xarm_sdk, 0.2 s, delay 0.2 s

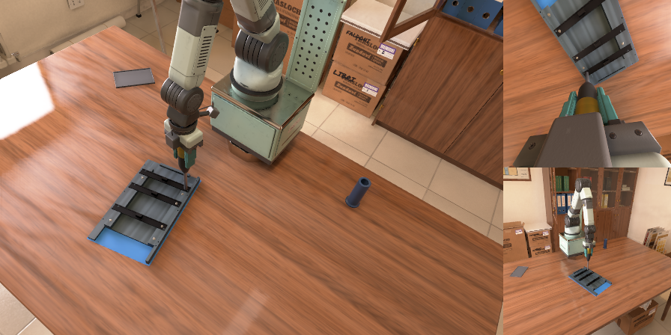R 320 -37 935, 0 0 -100, -13 -99 0, 36. Camera 781 397 1703, -56 -28 -78, -57 81 12
arm.set_servo_cartesian([319.7, -37.2, 935.4, 179.8, -0.1, -7.4])
arm.set_gripper_position(329)

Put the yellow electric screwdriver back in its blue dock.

arm.set_servo_cartesian([319.0, -36.8, 932.6, 180.0, 0.0, -7.4])
arm.set_gripper_position(0)
